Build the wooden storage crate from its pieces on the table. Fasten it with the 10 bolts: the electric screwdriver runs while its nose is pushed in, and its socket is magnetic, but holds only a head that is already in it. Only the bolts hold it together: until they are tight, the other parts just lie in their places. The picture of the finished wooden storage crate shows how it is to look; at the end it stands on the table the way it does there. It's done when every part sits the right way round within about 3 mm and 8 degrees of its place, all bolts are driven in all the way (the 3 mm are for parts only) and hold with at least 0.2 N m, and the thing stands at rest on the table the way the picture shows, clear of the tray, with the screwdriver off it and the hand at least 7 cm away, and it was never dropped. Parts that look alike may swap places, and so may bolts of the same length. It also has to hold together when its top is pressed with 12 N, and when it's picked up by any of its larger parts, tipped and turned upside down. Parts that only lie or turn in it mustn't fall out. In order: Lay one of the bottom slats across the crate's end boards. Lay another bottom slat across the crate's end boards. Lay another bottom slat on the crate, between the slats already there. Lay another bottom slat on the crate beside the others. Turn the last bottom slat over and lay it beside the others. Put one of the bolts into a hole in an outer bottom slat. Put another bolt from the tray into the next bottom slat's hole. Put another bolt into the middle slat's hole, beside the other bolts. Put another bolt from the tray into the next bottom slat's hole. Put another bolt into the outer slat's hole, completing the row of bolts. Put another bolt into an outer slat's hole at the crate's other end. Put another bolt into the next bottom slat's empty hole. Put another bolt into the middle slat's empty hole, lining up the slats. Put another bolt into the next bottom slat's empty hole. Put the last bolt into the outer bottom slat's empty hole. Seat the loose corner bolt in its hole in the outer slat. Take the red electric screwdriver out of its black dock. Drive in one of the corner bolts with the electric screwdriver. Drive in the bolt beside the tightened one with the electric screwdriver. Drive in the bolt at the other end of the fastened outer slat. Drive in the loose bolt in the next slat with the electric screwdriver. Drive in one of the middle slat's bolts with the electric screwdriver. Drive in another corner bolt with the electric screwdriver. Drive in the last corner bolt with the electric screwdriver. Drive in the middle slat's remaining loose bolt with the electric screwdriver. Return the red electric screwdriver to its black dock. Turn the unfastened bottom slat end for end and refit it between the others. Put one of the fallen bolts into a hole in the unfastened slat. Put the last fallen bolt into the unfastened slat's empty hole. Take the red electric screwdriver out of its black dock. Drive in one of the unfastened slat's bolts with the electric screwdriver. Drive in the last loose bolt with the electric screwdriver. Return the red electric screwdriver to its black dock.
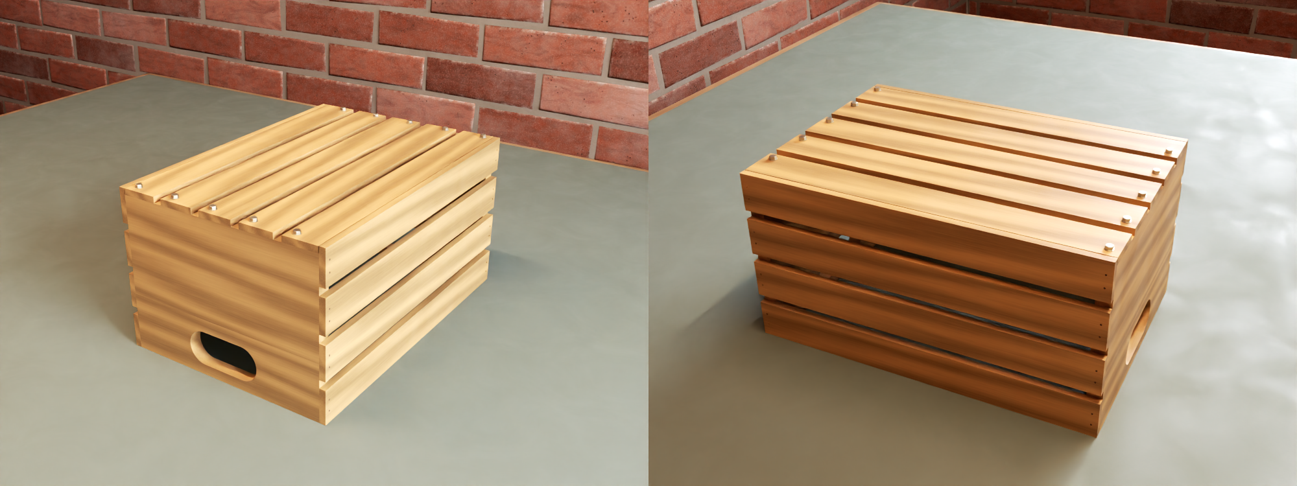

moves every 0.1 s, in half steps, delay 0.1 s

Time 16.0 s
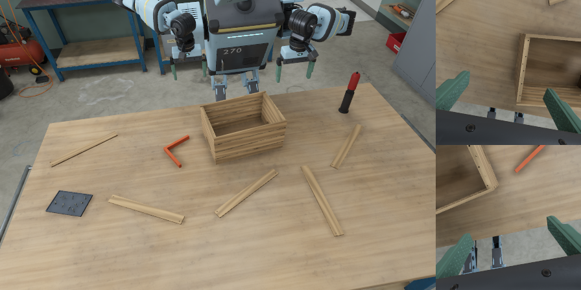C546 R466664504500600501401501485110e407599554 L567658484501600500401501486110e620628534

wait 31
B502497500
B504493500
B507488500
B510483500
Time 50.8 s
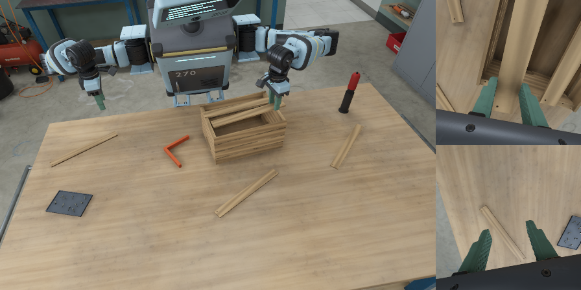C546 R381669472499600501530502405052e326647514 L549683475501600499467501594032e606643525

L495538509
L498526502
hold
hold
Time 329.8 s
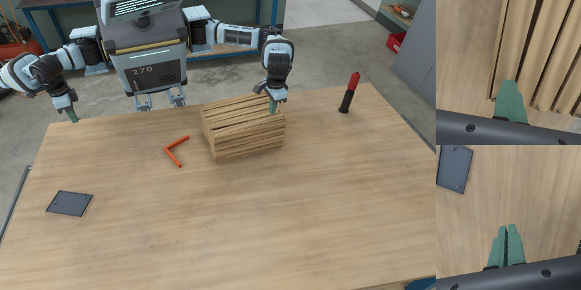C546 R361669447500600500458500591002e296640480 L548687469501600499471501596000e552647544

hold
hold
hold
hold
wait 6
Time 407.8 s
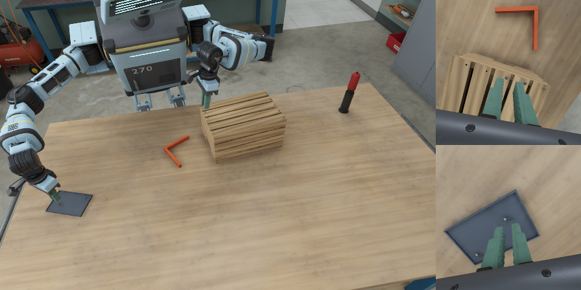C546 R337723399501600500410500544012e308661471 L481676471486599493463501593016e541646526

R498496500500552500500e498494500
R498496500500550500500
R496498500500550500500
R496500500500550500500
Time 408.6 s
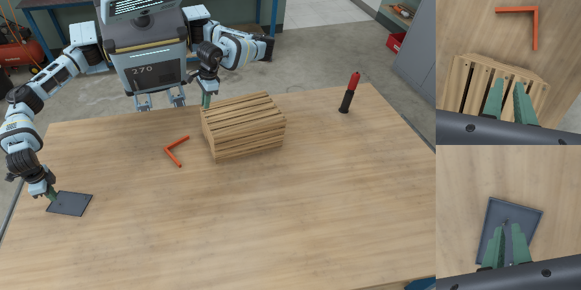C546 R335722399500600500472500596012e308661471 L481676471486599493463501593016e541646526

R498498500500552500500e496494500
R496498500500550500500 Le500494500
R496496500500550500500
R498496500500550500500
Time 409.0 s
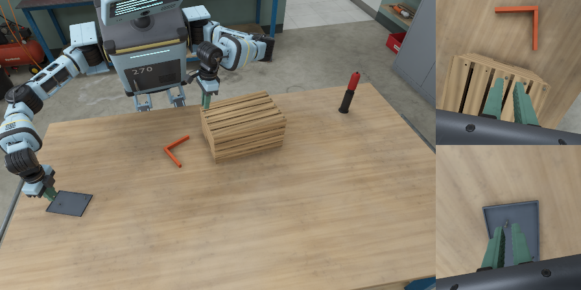C546 R334722399500600500511500599012e307660471 L481677471486599493463501593016e541646526

R498504500500548500500
R500510500500546500500
R500524500500532500500
R500532500500516500500
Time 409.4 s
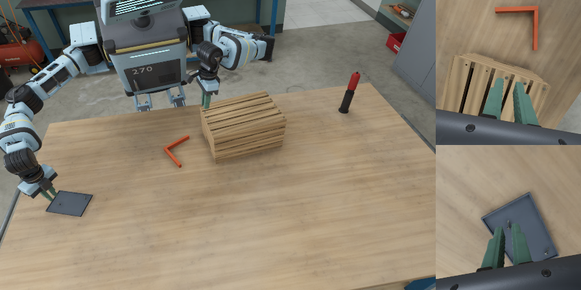C546 R333722400500600500547500588012e307661472 L481676471486599493463501593016e541646526

R500524500
hold
hold
hold
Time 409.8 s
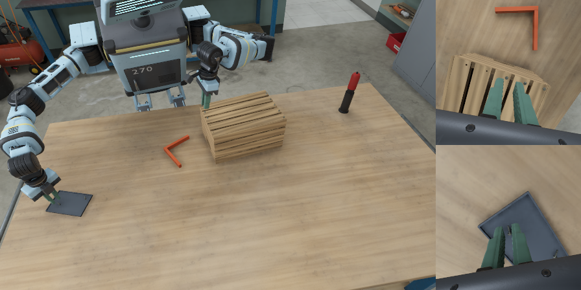C546 R334727400500600501553500585012e308663472 L481676471486599493463501593016e541646526

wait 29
R500506500500502500500
R500520502500506500500
R500526502500506500500
R500520500
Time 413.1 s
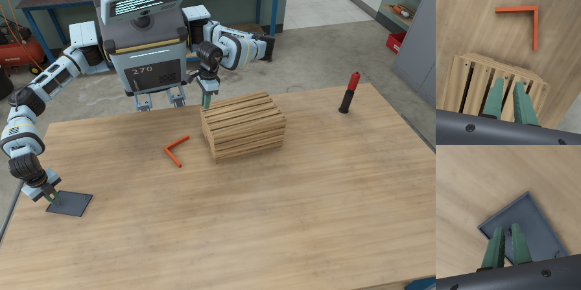C546 R334729400500600500555500584012e308664472 L481676471486599493463501593016e541646526

R500510500
R500504500
R500502500
hold
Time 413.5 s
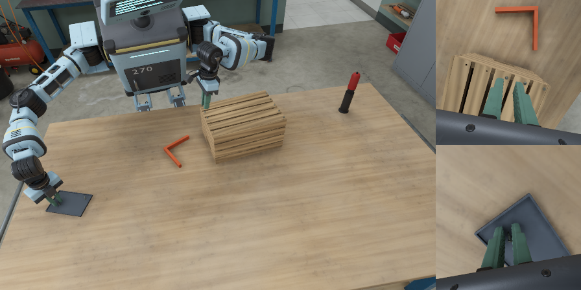C546 R333731400500600500556500583012e308665472 L481676471486599493463501593016e541646526

R502502500500500500488
hold
hold
hold
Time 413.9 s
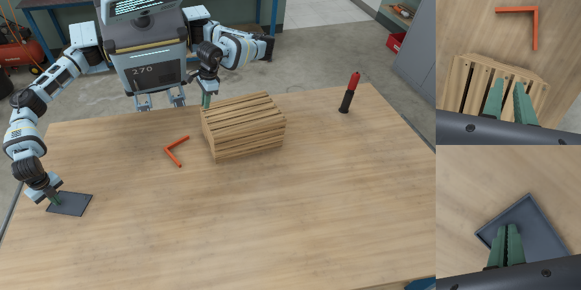C546 R334732400500600500556500583002e309665472 L481676471486599493463501593016e541646526

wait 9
R500498500
R502482502
R508462503500498498500
R535452510499494490500
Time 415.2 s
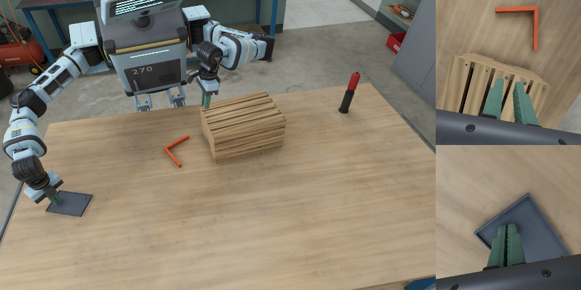C546 R334731400500600501556500583002e308665472 L481676471486599493463501593016e541646526

R567454520498488482500e487484506
R588460526497482478500
R598466527497480474500
R600472529499480472500 L498500496
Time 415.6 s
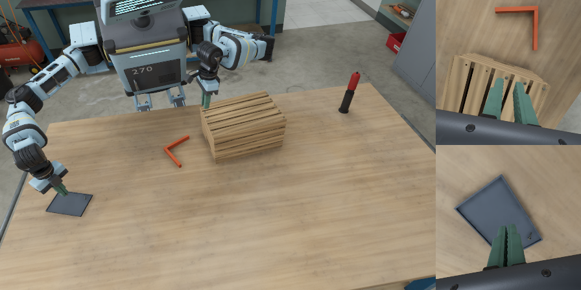C546 R347720404511599499548496588002e306662473 L481676471486599493463501593016e541646526

R600472529499478472500 L495498491500500502500
R600470529497478474500e509502495 L492498487498500504500
R600468529497480474500 L490498485498500504500
R600468529497480472500 L488498481499500506500
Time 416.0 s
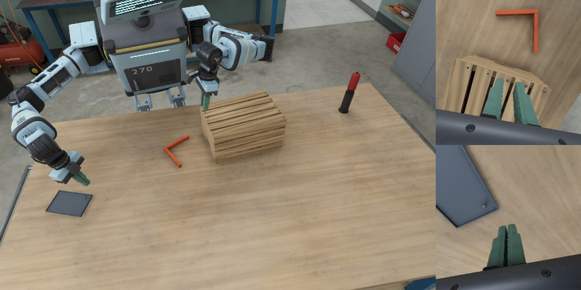C546 R369714410531595501532489594002e307663472 L480676469484598493463501593016e541646525

R598470531497480472500 L483498476497500506500
R598468531497480474500 L481496472497500508500
R598468533499480474500e526508485 L480496468497500508500
R600466533499478472500 L478498466495500509500
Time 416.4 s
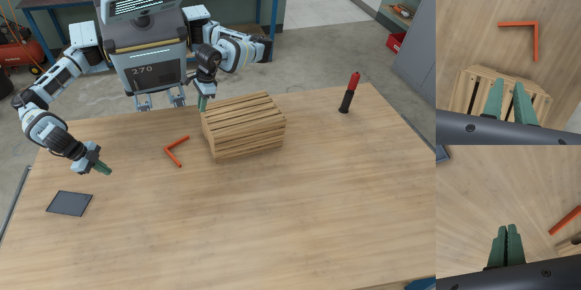C546 R391707417549587504514487598002e311666470 L476675464479597491463501593016e538646522

R598466531497478474500 L478496466495500511500
R596468531497480474500 L478496466495500511500
R596468531497480472500 L478496464495500509500
R596466529497480472500 L476496465495500509500
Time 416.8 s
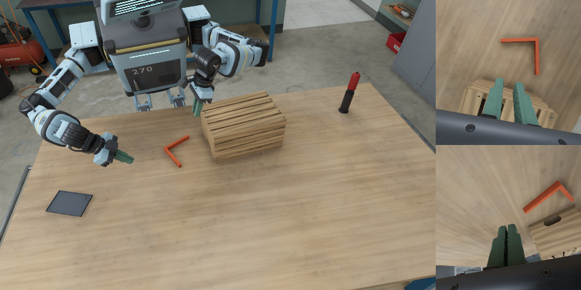C546 R413700424564576512495488599002e320669466 L472675457472595488463501593016e535648518

R598466529497480474500e554512484 L476494467495500511500
R598466531497480474500 L476494467497500510500
R596466531497480474500 L476496465497500510500
R590470530497482474500 L476498465495500511500
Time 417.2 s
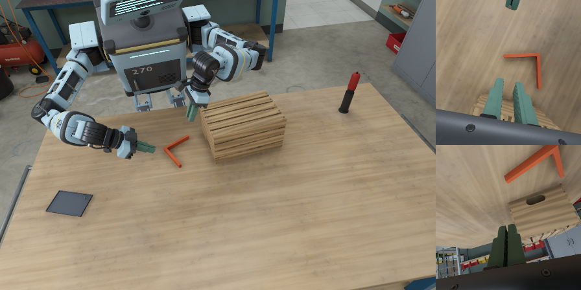C546 R435692430575562522478493597002e332672463 L466673449465593485463501593016e530649514

R584472528497482476500 L476498467495500509500
R563478523498486482500 L478502470497500506500
R542484515499492488500 L479508476497500506500e487502489
R521492508499496494500 L482514484
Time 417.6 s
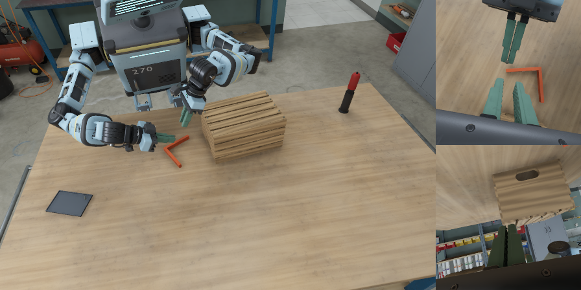C546 R453686436581549532464499593002e346676461 L461673442459590483463501593016e525650510

L484514488498500502500
L487516491
L491516495
L494512499
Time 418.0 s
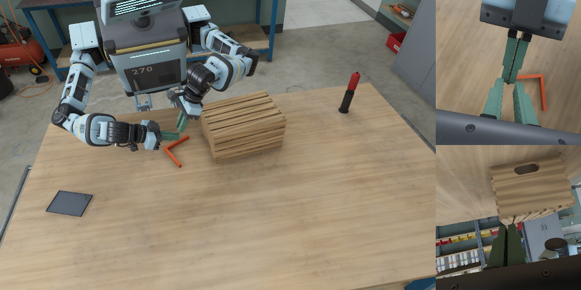C546 R456685437582547533462501593002e348676461 L458676439457589482463501593016e523651508

L496508498
hold
L500502500
hold
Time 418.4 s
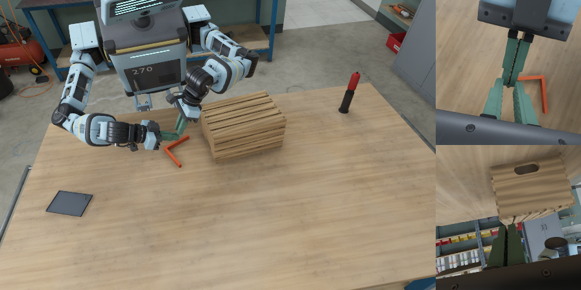C546 R456685437582547533462501593002e348676461 L457678438457589482463501593016e523652508

hold
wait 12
L496506500
L494514501500498502500
L494514499
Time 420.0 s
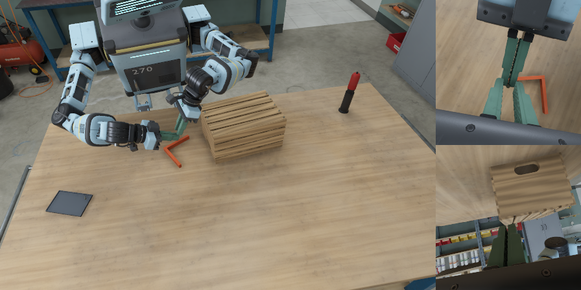C546 R455685437582547533462501593002e348676461 L456679438457589482463501593016e523653508

L496508498
L496504498
L498504500
hold
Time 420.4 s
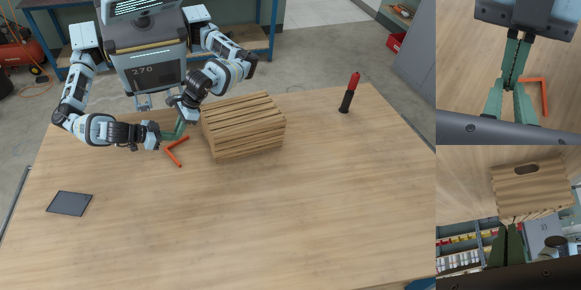C546 R455685437582547533462501593002e348676461 L455681438457588482462501593016e523654508

L502502500
L500502500500500500484
hold
L500500500
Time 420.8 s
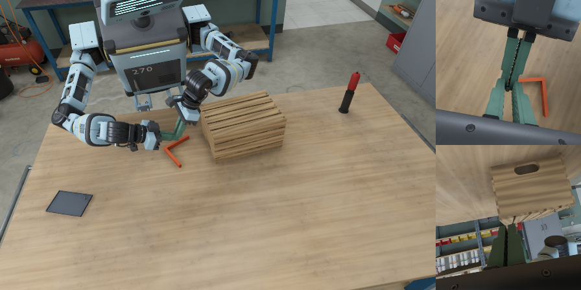C546 R455685437582547533462501593002e348676461 L455682438457588482462501593006e523654508

hold
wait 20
R500500500500500500514
hold
hold
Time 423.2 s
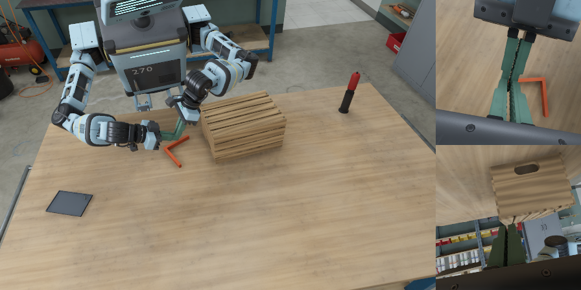C546 R455685437582547533462501593007e348676461 L455682438457588482462501593006e523654508

hold
R494496497 L504494502
R475488491498498500500 L515482508500500498500
R454490483494490501500 L531480521501500494500
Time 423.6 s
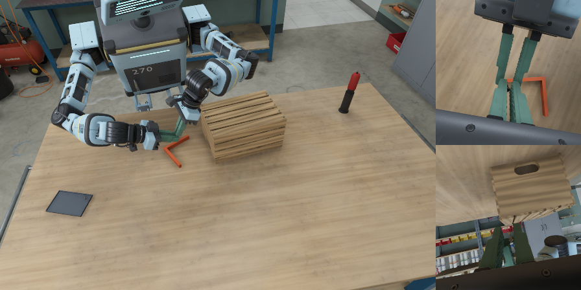C546 R454685437582547533462501593016e348676461 L456681438457588482462501593006e523654508

R435506479484478504500e479482496 L551492540506500485500
R425524477477468507500 L571506556509500477500
R421532477471460509500 L580510563511500473500e543478537
R421536477469458510496 L578512563513500472500
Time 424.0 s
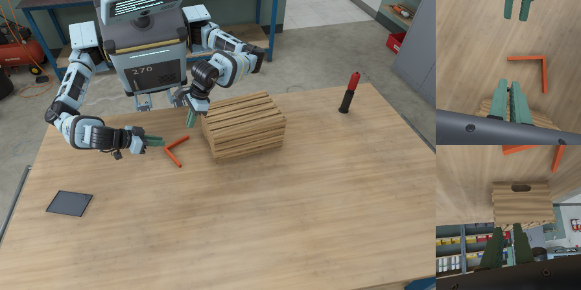C546 R440687432573555540446511583016e343673461 L469680448469594486462502593006e529651513

R421536475469458510500 L569512558511502475500
R419540475471458509500 L556518548510502481500
R418538473471458509500 L535524528507500487500
R418538473469460512500 L518528514503500494500
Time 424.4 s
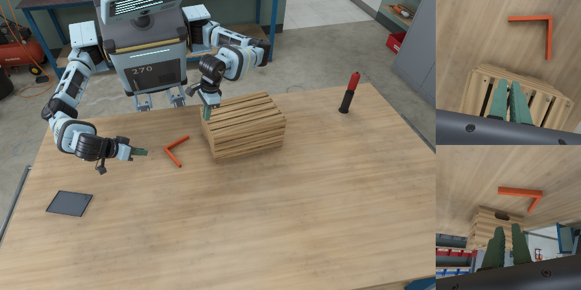C546 R422695426555569547422524557012e342669460 L482683460484599493463501593006e537649521

R418536473469460510500 L509528505
R420534471469458510500 L502520502
R420534469469458510500e482482498 L500510500
R422536469469458510500
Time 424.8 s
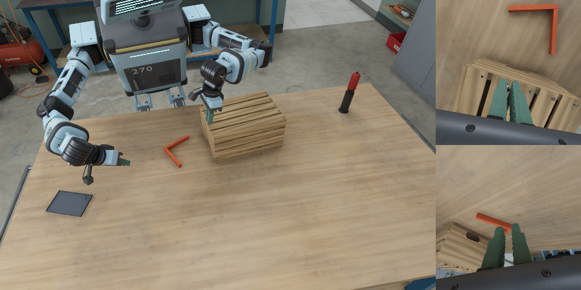C546 R407702421538581544408528529012e340666460 L484688461486599494463501593006e539651523

R420534469469458510500
R420534471469458510500
R420534469471460509500
R422536467471460509500
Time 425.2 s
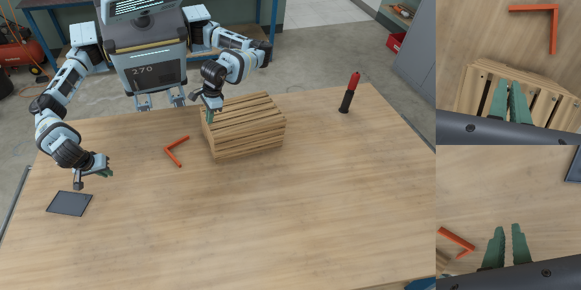C546 R387710414518594530403523487012e333665460 L484688461486599494463501593006e539651523

R422534467469460510500e453494514
R422532467469460510500
R424530467471460509500
R436532473475466507500
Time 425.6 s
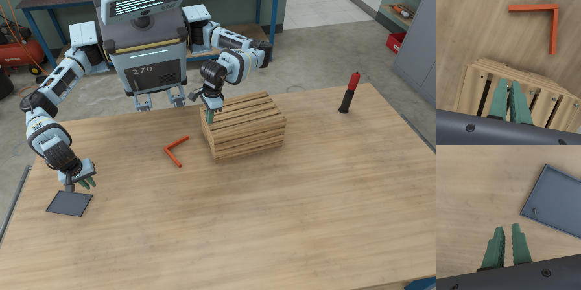C546 R370717407505599512411510455012e323664464 L484688461486599494463501593006e539651523

R458530483482478504500
R479524490492488503500
R493512495
hold
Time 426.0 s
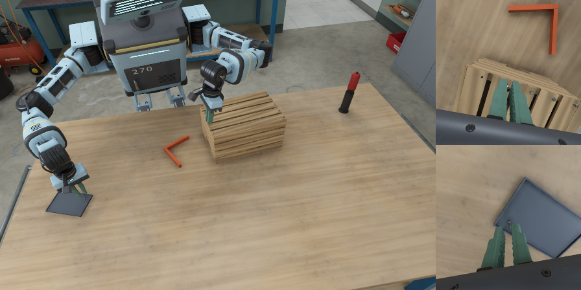C546 R362723403501600501419501441012e317666467 L484688461486599494463501593006e539651523

hold
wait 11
R500500500498500500500
hold
hold
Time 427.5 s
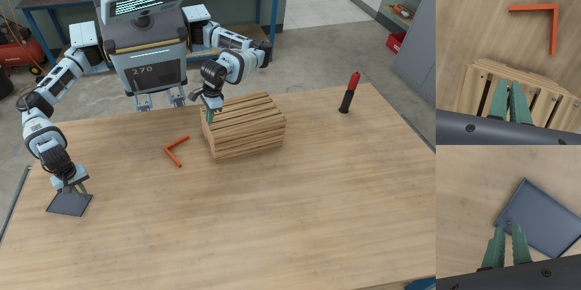C546 R362723403501600501419501441012e317666467 L484688461486599494463501593006e539651523

hold
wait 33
L500502500
L502508500
L502510500
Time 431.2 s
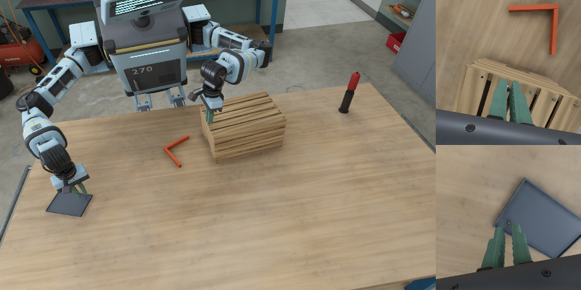C546 R362723403501600501419501441012e317666467 L484688461486599494463501593006e539651523

L500506500
L500504500
L500504500
L500504500
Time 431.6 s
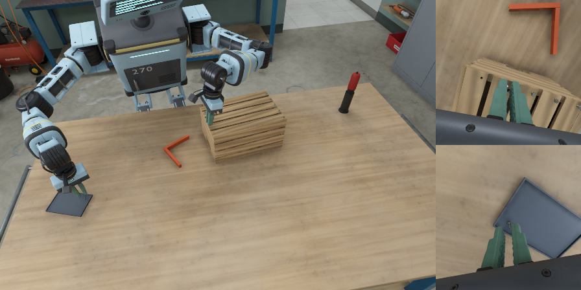C546 R362723403501600501419501441012e317666467 L484690461486599494463501593006e539652523

hold
L500502502
L500504500
hold
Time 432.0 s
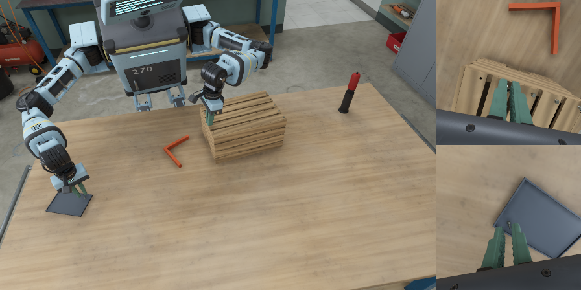C546 R362723403501600501419501441012e317666467 L484691461486599493463501593006e539653523

hold
hold
hold
hold
